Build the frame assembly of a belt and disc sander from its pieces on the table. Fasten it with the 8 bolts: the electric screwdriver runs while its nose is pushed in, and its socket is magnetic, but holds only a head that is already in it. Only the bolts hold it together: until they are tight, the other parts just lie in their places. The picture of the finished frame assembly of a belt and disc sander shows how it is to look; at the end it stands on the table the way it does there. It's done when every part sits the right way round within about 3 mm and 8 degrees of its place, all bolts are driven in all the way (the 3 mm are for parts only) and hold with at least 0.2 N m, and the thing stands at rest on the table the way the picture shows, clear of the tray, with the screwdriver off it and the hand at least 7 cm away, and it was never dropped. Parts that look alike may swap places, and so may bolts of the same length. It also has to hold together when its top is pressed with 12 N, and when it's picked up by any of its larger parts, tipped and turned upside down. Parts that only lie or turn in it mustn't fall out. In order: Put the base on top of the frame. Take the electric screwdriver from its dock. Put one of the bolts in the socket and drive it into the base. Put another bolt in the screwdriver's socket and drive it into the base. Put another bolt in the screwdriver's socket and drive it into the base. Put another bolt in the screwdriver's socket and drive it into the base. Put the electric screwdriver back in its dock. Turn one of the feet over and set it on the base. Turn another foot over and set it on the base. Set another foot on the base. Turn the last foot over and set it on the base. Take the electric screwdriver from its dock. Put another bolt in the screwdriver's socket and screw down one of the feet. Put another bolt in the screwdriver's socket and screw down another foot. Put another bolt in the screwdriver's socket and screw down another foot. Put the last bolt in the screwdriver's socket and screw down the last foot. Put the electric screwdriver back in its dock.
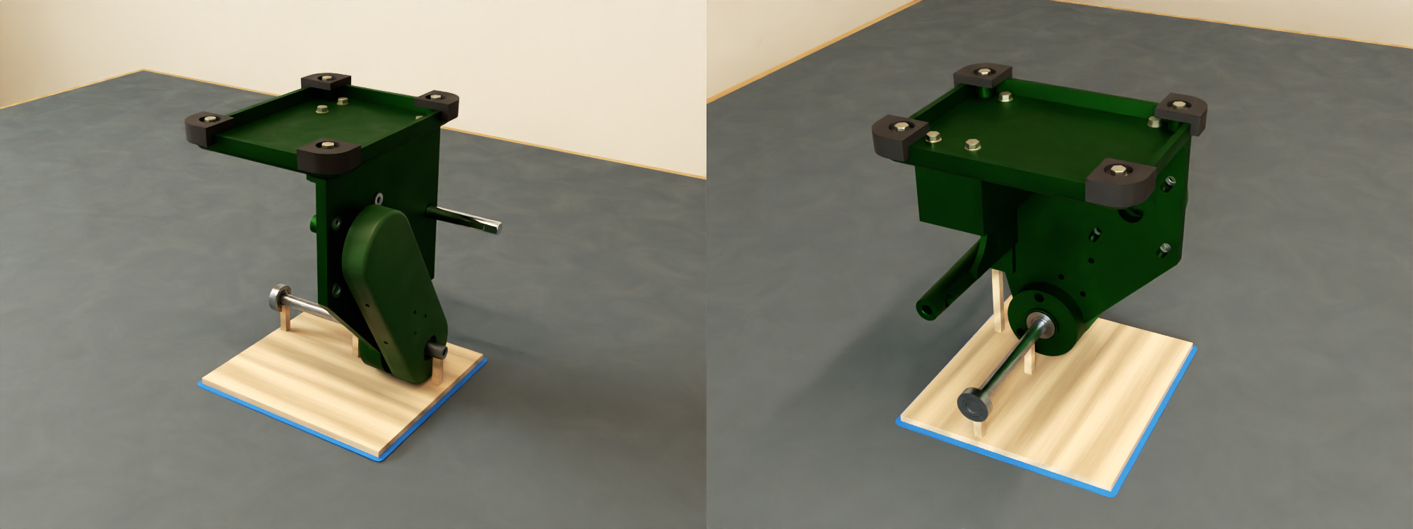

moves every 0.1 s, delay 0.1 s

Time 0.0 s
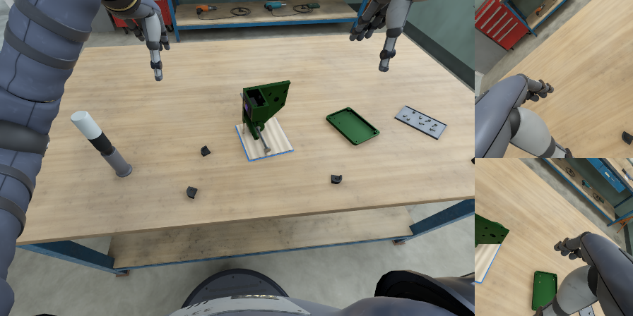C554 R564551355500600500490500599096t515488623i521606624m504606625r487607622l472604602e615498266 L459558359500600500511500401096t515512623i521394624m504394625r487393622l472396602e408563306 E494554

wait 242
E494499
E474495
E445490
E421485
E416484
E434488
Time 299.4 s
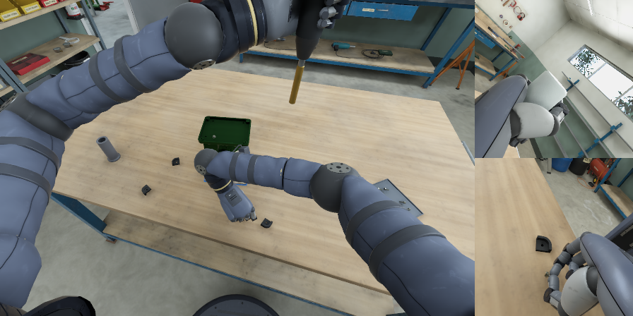C550 R507652324520597512553500415000t518538606i519551608m507545563r490543556l478541551e547584304 L539513328592491463465519408000t537435602i520465573m505467573r491472570l480472568e415557320 E507550

R500482497499514502500 Li502491478
R500483496498517502500e512492504
R500484496498518502500t502514492m500500499
R500484496498519502500e514488505
R500484495498519501500
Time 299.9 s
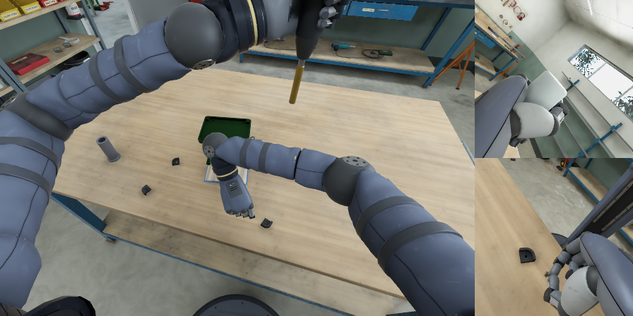C550 R507643322519598503524499403000t518538606i519551608m507545563r490543556l478542551e554580307 L539513328592491463465519408000t537435602i520465573m505467573r491472570l480472568e415557320 E507550

R501484496497518501500e514490504
R501485496496518501500e514486505 Lt497490494
R501484497496518500500e514482505
R501484496496518500500
R501484497496518500500e515494501
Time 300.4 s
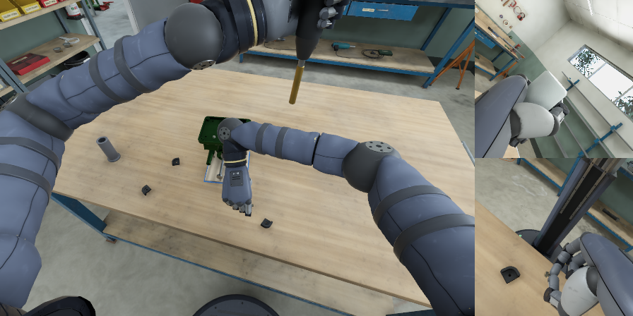C550 R507634319518598491489493401000t518538606i519551608m507545562r490543556l478542551e562574309 L539513328592491463465519408000t537435603i520465573m505467573r491472570l480472568e415557320 E507550

R501485497495518499500 Lt497490493
R502485497494518499500
R501485497493517499500
R501485497493517498500 Lm500488482l498489480
R501485497493517498500e515498498
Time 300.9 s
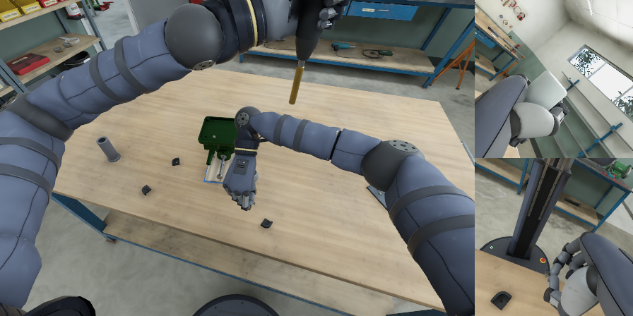C550 R508625317515596474457483412000t518538606i519551608m507545562r490543556l478542551e570573308 L539513328592491463465519408000t537435602i520465573m505467573r491472570l480472568e415557320 E507550

R502486497492517498500
R503486498491517498500
R503485498491516498500
R503485498491516498500
R503485499491516498500
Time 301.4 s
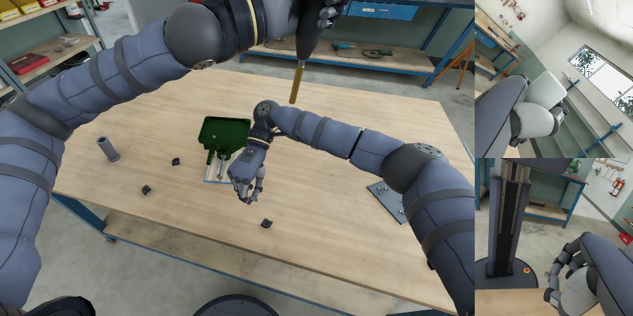C550 R508618315508590457433473431000t518538606i519551608m507545562r490543556l478542551e577573306 L539513328592491463465519408000t537435602i520465573m505467573r491472570l479472568e415557320 E507550

R504486499490515498500 Ll499488480
R504486499489515498500
R504486500489515497500 Lt497491494
R504485501489514497500
R505486501488514498500
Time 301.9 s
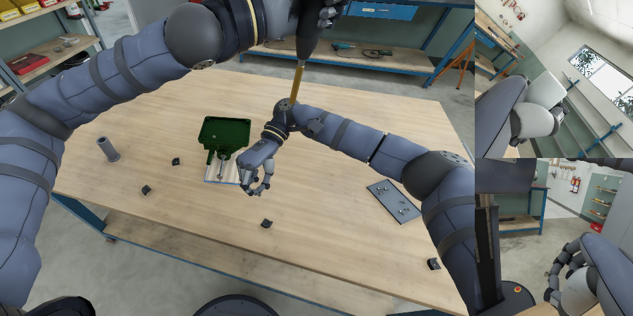C550 R510609315497580440415466460000t518538606i519551608m507545562r490543556l478541551e586574303 L539513328592491463465519408000t537435602i520465573m505467573r491472570l480472568e415557320 E507550

R506487501488514498500 Lr499486480
R507488502487513498500
R507488503487513499500 Lt497491495
R507489504487513499500e513511489
R508489505487513498500e510518487
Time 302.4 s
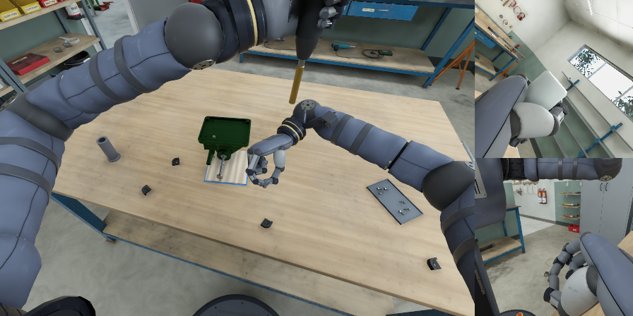C550 R513601316480562424407463495000t518538606i519551608m507545562r490543556l478542551e595577297 L539513328592491463465519408000t537435602i520465573m505467573r492472570l480472568e415557320 E507550

R508491506486512498500
R508494506486512499500e508516487 Lr498486480
R508496508485511499500 L500510500501498501500e500507499
R509498510485511500500e504518488 L501524500501496501500l498489480
R509500511485511500500e501522487 L501535501500495501500
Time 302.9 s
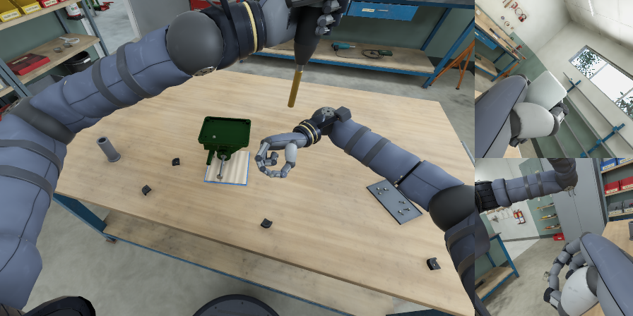C550 R517597320463540416409468525000t518538606i519551608m507545562r490543556l478542551e599586290 L539518329593492465467519407000t537435602i520465573m505467573r491472570l480472568e415563320 E507550

R509503511484510500500 L501541503500494501500
R509504512485510500500e499516489 L500543502501493500500
R508507512485510501500 L500544501501493500500
R507508511484509501500e496519488 L501540500501493501500e504539484
R507509511484509501500 L501535501500494501500
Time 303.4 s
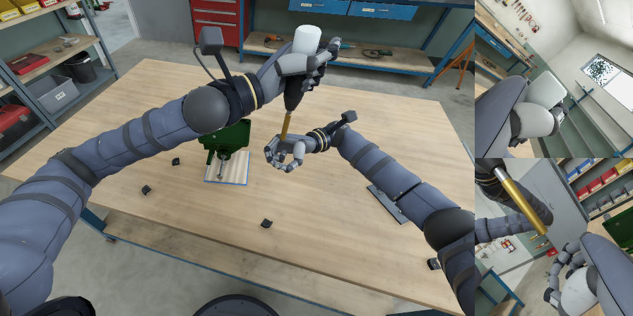C550 R521598326448517416415478548000t518538606i519551608m507545562r490543556l478541551e599594285 L540539330597492476478519404000t537435602i520465573m505467573r491472570l479472568e417584314 E507550

R506511511484509502500e493519488 L501523500500496501500
R506511511484508503500 L501508499l499488480
R505512510483508503500e492518488
R505512510484508502500e492518487
R502506506487506502500
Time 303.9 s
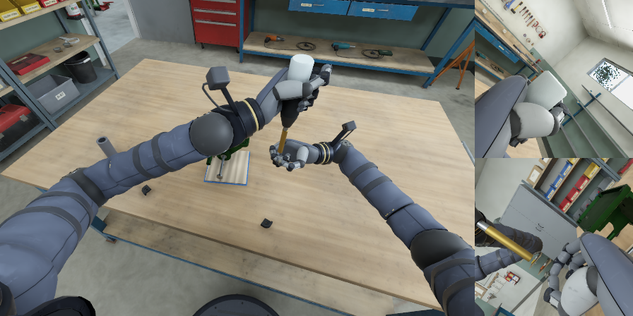C550 R524604333435488425425493566000t518538606i519551608m507545562r490543556l478542551e596604278 L540547331598492481483519403000t537435602i520465573m505467573r491472570l480472568e419594309 E507550

R499496501491504502500e499509489
R497491498495503501500
R496489496
R497492497 Lt497490494
hold
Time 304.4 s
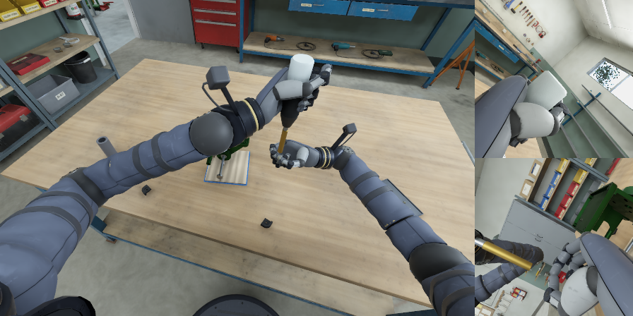C550 R523600334431479431429500571000t518538606i519551608m507545562r490543556l478542551e595608273 L540547331598492481483519403000t537435602i520465573m505467573r491472570l480472568e419594309 E507550

hold
hold
Lt497490493
hold
hold
Ll498489480
hold
hold
hold
hold
hold
Lt497491494
Ll499488480
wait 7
Lt497491495
hold
hold
hold
hold
hold
Ll498489480
hold
Li501491478
hold
R500498499
R500495499
R500492500 Li502491478
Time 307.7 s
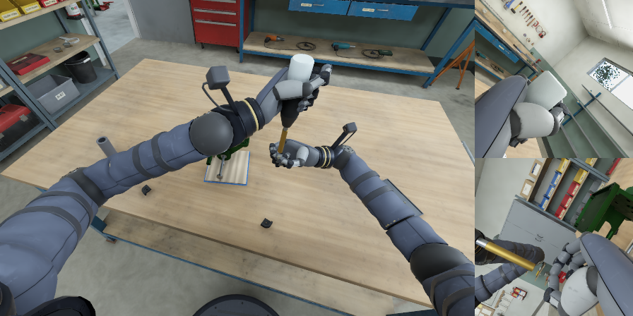C550 R523600333431479431429500571000t518538606i519551608m507545562r490543556l478542551e596608273 L540547331598492481483519403000t536435602i519465573m505467573r491472570l479472568e419594309 E507550

R500491499 Ll499488480
R500492499
R500493499
R500495500 Lt497491494
R500497500
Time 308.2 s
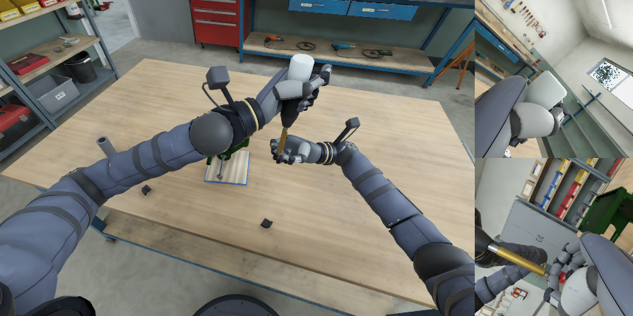C550 R523595333431479431429500571000t518538606i519551608m507545562r490543556l478541551e597607273 L540547331598492481483519403000t536435602i519465573m505467573r491472570l480472568e419594309 E507550

R499498500
hold
R499499499
R499499498
R500498498
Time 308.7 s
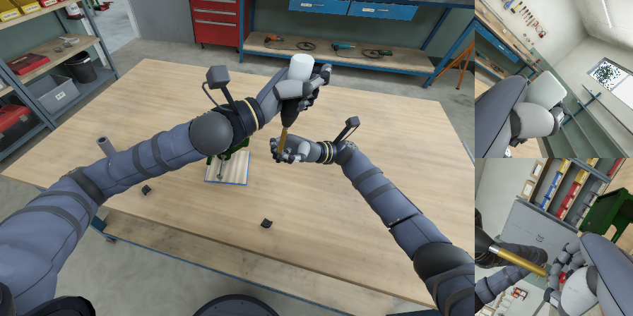C550 R523595333431479431429500571000t518538606i519551608m507545562r490543556l478541551e597607273 L540547331598492481483519403000t536435602i519465573m505467573r491472570l480472568e419594309 E507550

R501498499
R501498500
R501498501
L499501500
R499498500 Lt498491494l498489480
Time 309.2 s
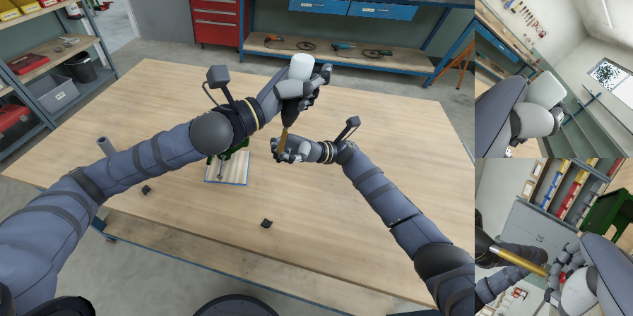C550 R523595333431478431429500571000t517538606i519551608m507545562r490543556l478541551e597607273 L540547331598492481483519403000t536435602i519465573m505467573r491472570l480472568e419594309 E507550

hold
Ri503485488
hold
hold
Rt504514492
R500499499 Ll499488480
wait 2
L500500500
R500498500500506500500 L500500502500495500500
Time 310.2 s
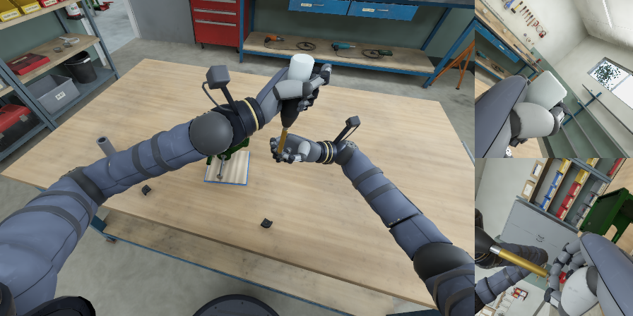C550 R523595333431478431429500571000t517538606i519551608m507545562r490543556l478542551e597607273 L540547331598492481483519403000t537435602i520465573m506467573r491472570l480472568e419594309 E507550

R500498500500512500500 L500500504500488500500t497491495
R501498499501515500500 L501500504501485500500
R501500498500516500500 L501499505501484500500
R501500498500516500500 L500498506500484500500e525515494
R501500498500516500500 L499498506499484500500l498489480
